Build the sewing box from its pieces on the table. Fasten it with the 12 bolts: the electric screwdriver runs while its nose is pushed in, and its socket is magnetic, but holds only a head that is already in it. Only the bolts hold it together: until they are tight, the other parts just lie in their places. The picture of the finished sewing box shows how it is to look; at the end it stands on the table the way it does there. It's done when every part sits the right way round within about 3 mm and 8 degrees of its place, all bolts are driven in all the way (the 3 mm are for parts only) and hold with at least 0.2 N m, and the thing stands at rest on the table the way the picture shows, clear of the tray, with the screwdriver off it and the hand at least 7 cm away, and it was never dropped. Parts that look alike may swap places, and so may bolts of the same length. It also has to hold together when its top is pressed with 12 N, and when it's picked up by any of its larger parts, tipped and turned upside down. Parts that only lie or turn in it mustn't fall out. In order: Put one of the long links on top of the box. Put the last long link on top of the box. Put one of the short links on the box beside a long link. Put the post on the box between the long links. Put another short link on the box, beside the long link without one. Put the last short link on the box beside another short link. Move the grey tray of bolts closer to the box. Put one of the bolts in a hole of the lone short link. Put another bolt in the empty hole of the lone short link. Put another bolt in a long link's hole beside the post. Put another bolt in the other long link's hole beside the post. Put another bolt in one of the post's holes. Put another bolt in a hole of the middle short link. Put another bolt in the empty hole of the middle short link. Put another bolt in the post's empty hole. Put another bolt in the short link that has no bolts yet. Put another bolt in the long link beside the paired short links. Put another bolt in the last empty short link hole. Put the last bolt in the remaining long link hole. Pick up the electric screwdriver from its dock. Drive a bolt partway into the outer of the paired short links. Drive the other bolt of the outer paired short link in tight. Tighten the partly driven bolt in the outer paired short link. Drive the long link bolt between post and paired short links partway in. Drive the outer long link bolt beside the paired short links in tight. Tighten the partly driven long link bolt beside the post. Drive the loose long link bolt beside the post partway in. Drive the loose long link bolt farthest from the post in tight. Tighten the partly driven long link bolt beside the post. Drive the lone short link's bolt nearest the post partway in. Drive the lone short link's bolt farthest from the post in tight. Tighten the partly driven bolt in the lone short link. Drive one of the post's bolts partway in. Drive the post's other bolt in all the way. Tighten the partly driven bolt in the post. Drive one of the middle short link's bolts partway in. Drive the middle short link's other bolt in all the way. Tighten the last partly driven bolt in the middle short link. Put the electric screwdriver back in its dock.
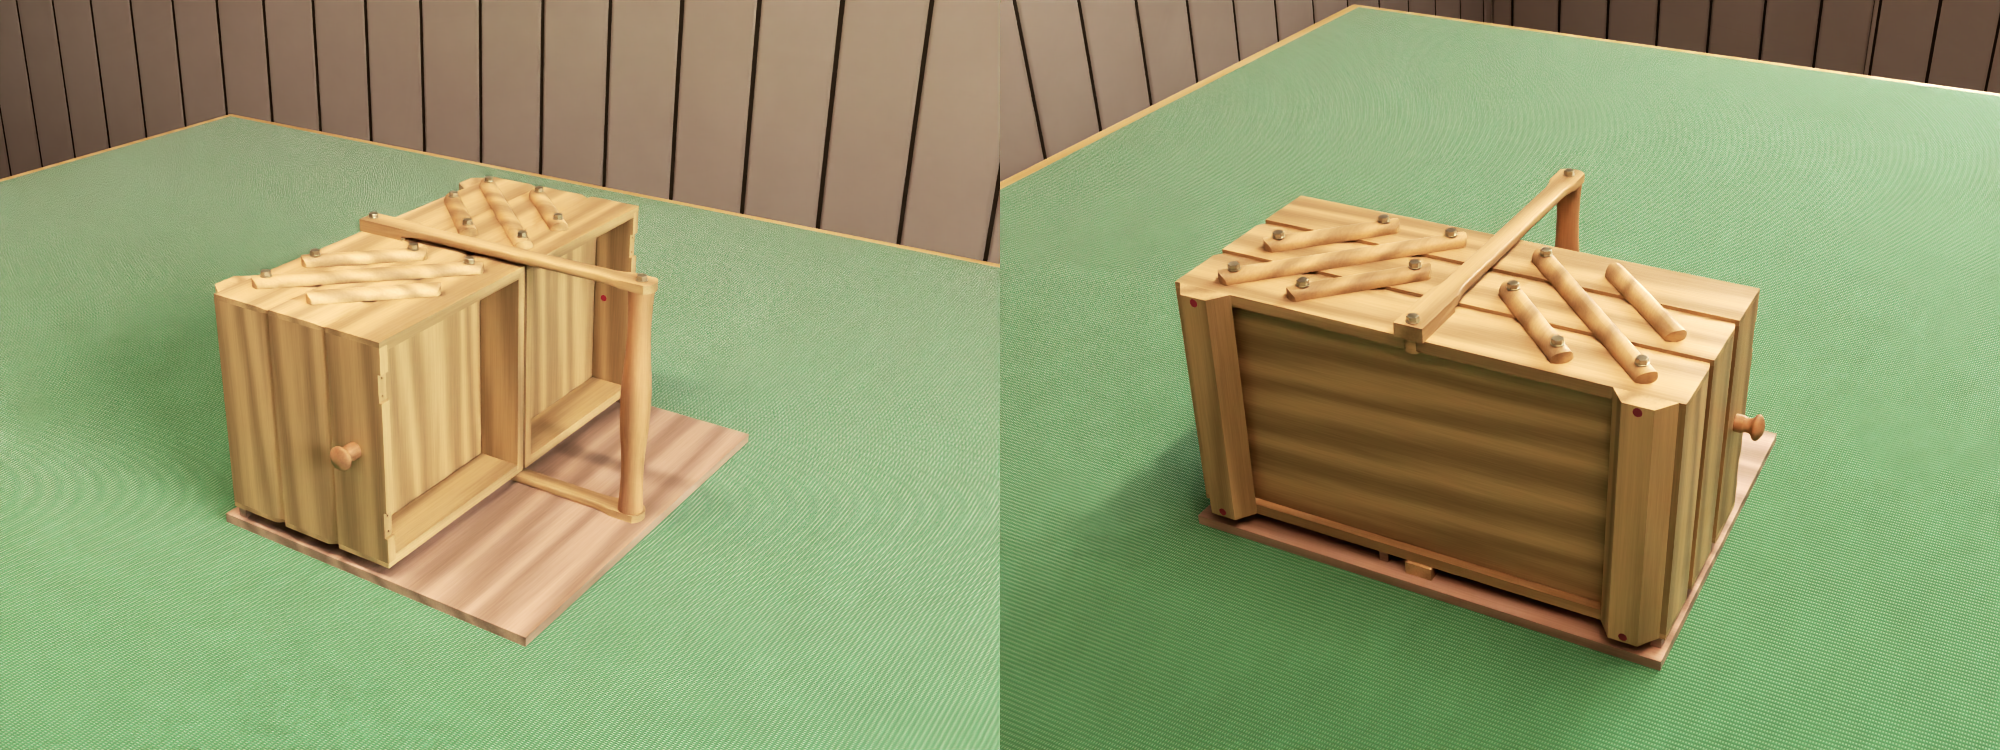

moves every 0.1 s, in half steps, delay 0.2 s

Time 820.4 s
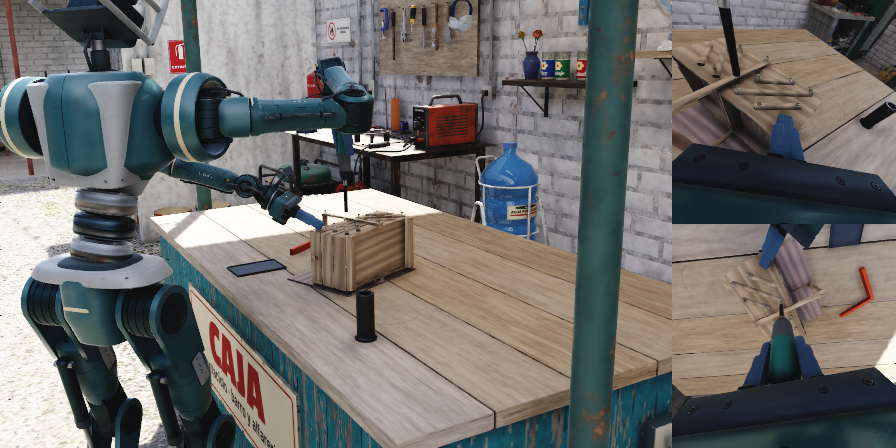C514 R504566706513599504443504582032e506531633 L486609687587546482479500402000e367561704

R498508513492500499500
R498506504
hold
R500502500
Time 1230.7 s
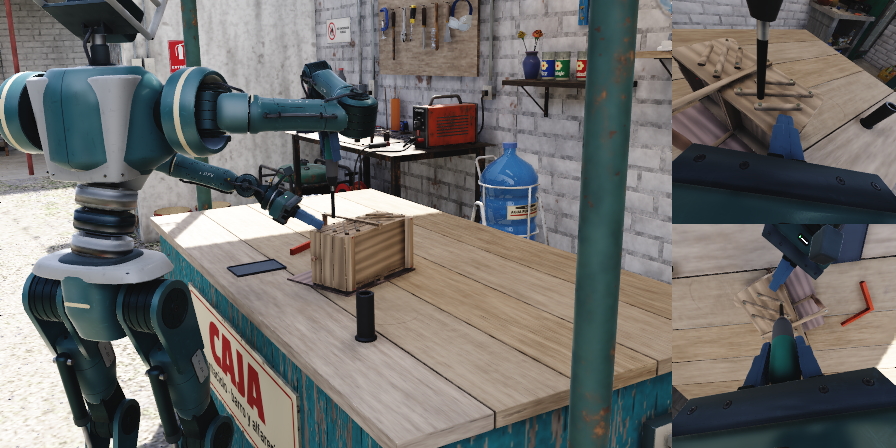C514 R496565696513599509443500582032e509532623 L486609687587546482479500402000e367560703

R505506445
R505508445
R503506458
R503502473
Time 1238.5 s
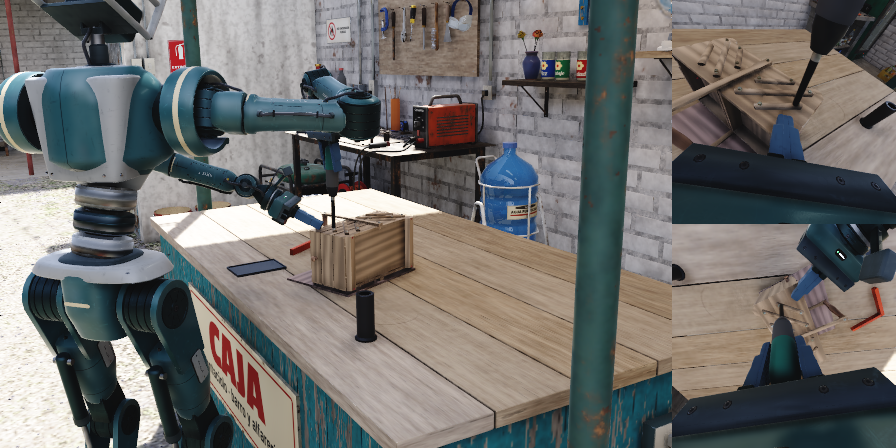C514 R497571681514598511443499582032e510532606 L486609687587546482479500402000e367560703

hold
hold
hold
hold
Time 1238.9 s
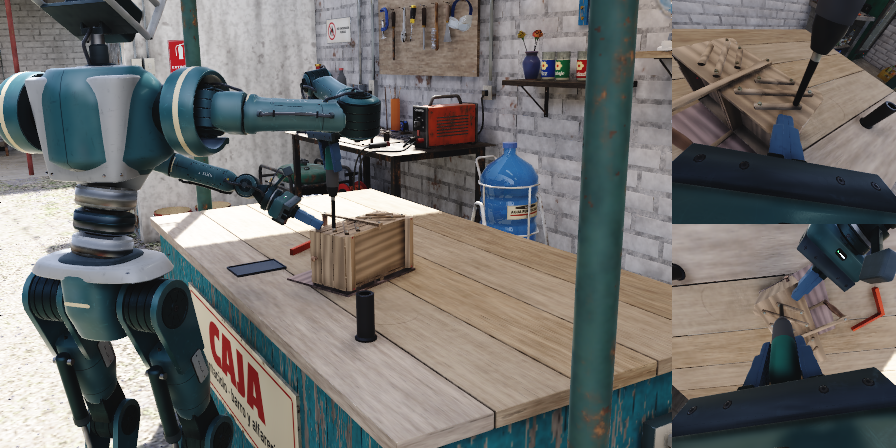C514 R497571681514598511443499582032e510532606 L486609687587546482479500402000e367560703

hold
hold
hold
hold
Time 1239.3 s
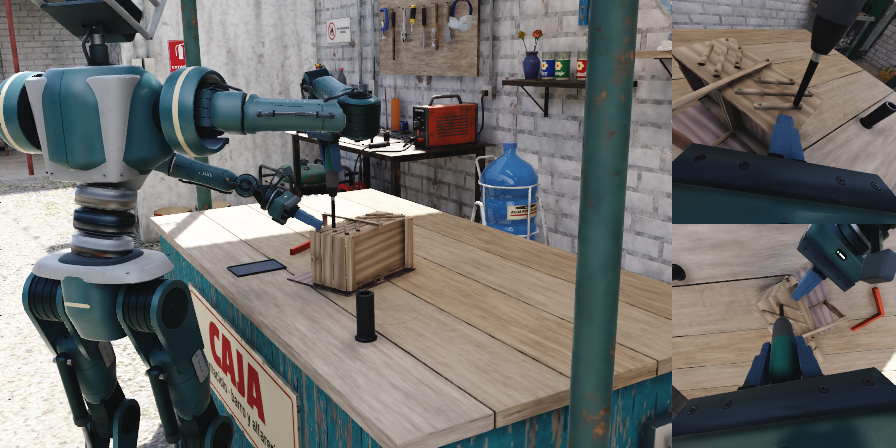C514 R497571681514598511443499582032e510532606 L486609687587546482479500402000e367560703

hold
hold
hold
hold
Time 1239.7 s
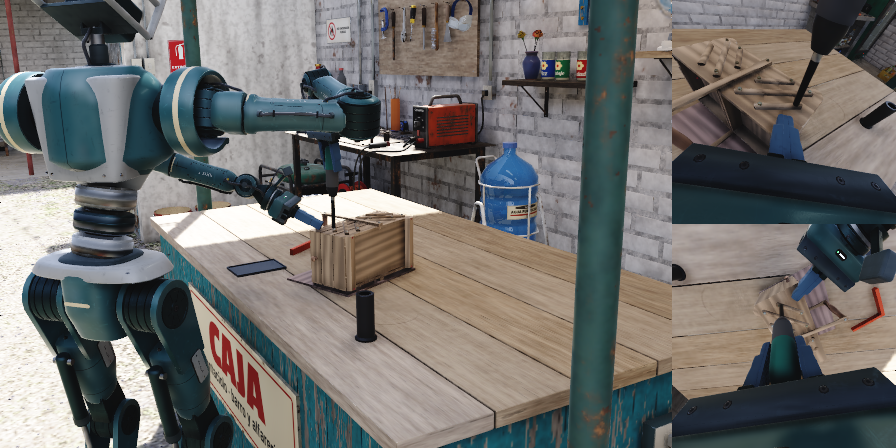C514 R497571681514598511443499582032e510532606 L486609687587546482479500402000e367560703

hold
hold
hold
hold
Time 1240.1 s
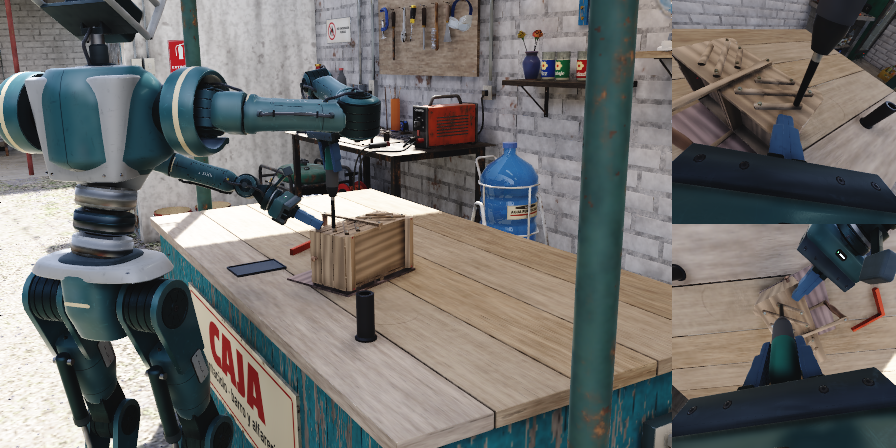C514 R497571681514598511443499582032e510532606 L486609687587546482479500402000e367560703

hold
hold
hold
hold
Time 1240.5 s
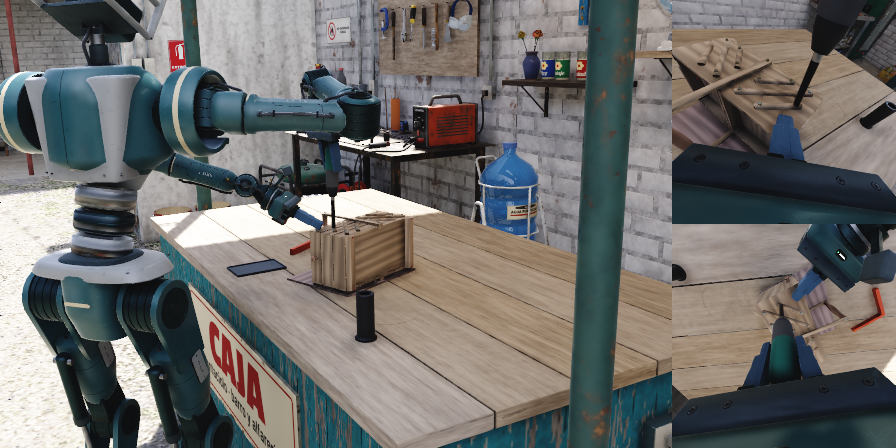C514 R497571681514598511443499582032e510532606 L486609687587546482479500402000e367560703

hold
hold
hold
R499502496
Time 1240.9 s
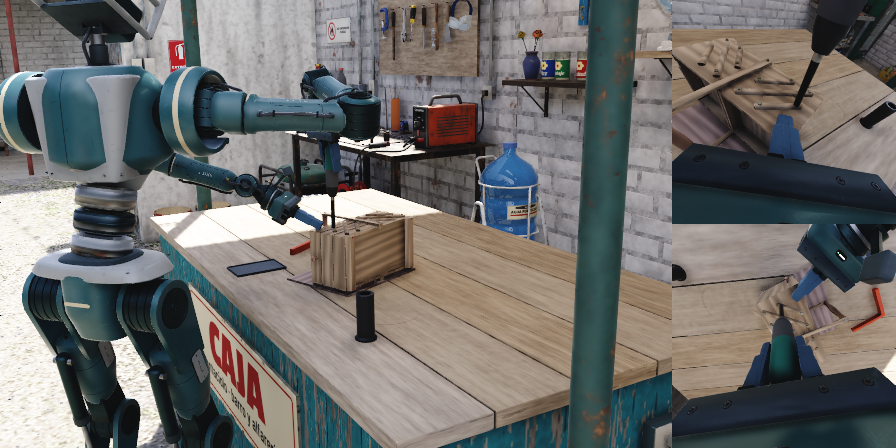C514 R497571682514598511443499582032e510532606 L486609687587546482479500402000e367560703

R498474501
R504458502
R504464502e501486504
R503484503
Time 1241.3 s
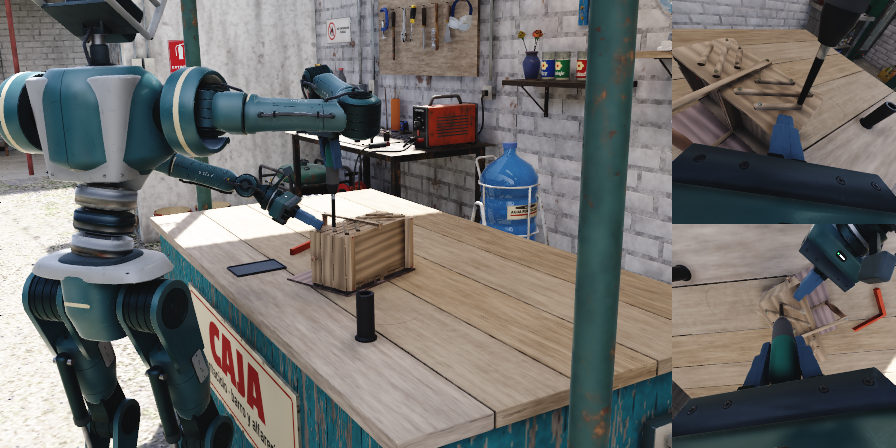C514 R497567681513599509443500582032e510532607 L486609687587546482479500402000e367560703

R505500506
R504508505
hold
hold
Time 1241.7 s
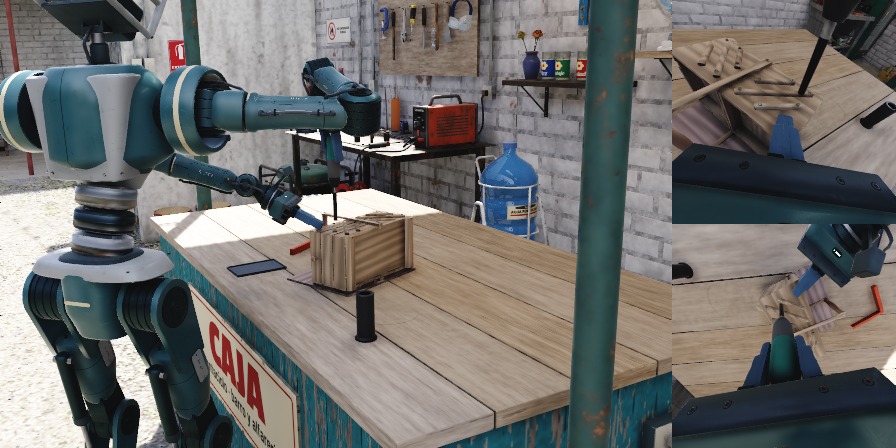C514 R498566682513599509443500582032e510530608 L486609687587546482479500402000e367560703

R500498500
hold
hold
hold
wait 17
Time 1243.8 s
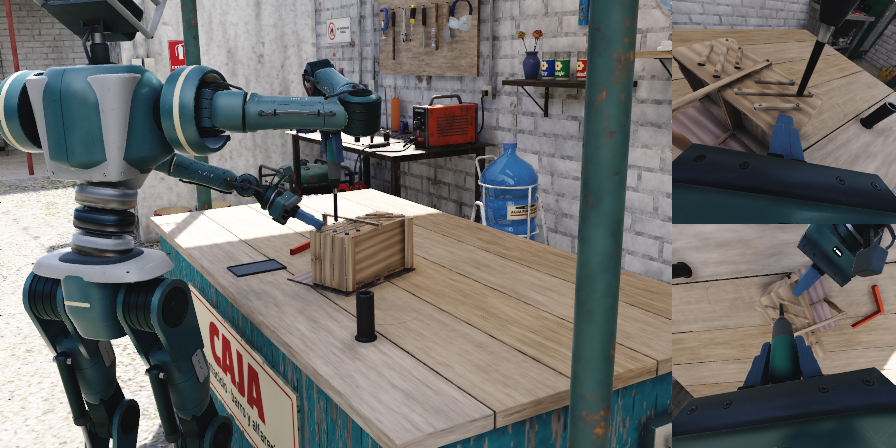C514 R498566682513599509443500582032e510531608 L486609687587546482479500402000e367560703

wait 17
R499502498
R496510498
R495516497
R495516497
R497512497
R499508498
